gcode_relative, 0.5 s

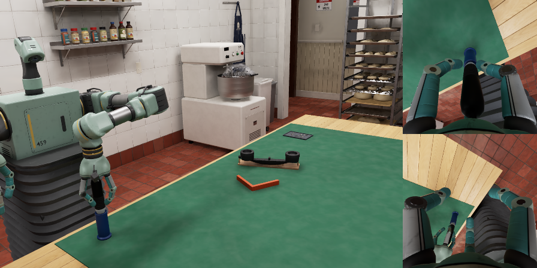R 439 -330 269, 0 0 -100, -100 6 0, 80, tips 0 -48 147, 41 24 146, -42 24 146. L 428 -36 148, 0 -1 -100, -4 -100 1, 44, tips 0 22 146, 22 -12 147, -37 -22 146. Base. Camera 1361 -576 671, -64 71 -30, 75 66 -5

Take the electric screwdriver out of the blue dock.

T1 G91 G1 X0.0 Y0.0 Z0.0 A0.0 B0.0 C0.0 S80.2
T2 G91 G1 X0.0 Y0.0 Z0.0 A0.0 B0.0 C0.0 S34.0
T2 M100 (thumb) 0.0 -6.1 0.0
T2 M100 (index) -5.5 2.5 0.1
